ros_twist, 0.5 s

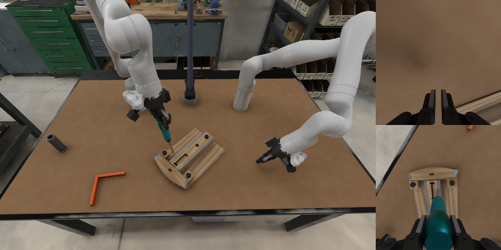R 462 -119 301, 3 14 -99, -76 -64 -11, 34. L 501 311 80, -10 -37 -92, 55 -79 26, 8. Camera 879 -33 772, -65 1 -76, 2 100 0

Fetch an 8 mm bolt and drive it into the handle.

right_twist: {linear: {x: -0.035, y: -0.028, z: -0.026}, angular: {x: -0.25, y: 0.07, z: 0.00}}
right_gripper: {position: 0.000}
left_twist: {linear: {x: -0.091, y: 0.194, z: 0.004}, angular: {x: 0.37, y: -0.30, z: -0.69}}
left_gripper: {position: 0.009}
